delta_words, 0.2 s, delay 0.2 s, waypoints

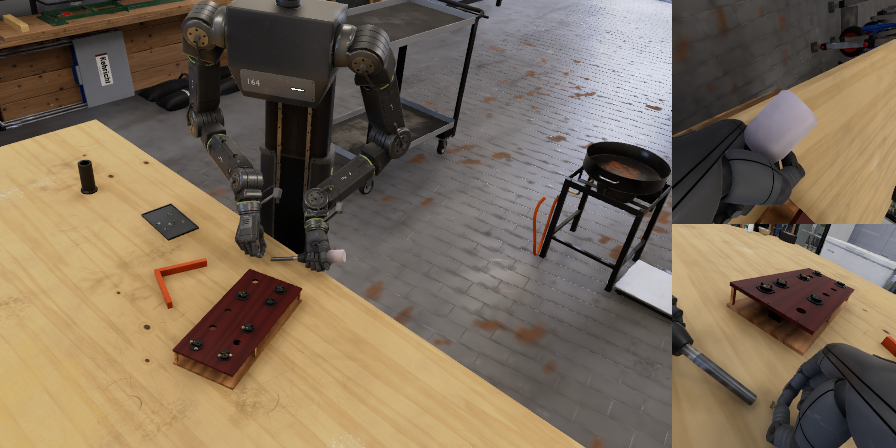R -115 1015 1293, 36 93 -8, -22 0 -98, 0, tips 15 33 90, 16 43 91, 5 37 58, -8 35 52, -17 33 47. L 32 972 1204, -19 -11 -97, -39 -90 18, 0, tips 29 -53 86, 17 -30 59, 5 -29 59, -7 -25 55, -18 -25 53. Base. Camera 1787, 4 57 82, 100 -8 0

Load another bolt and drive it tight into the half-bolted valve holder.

R right 3 down 16 near 4 tipaway 0t500502499i500498499m500500501r500500500l500500500 L left 2 down 2 away 1 tipaway 0t499498499i502491488m500492490r500490489l500492485 B500500500
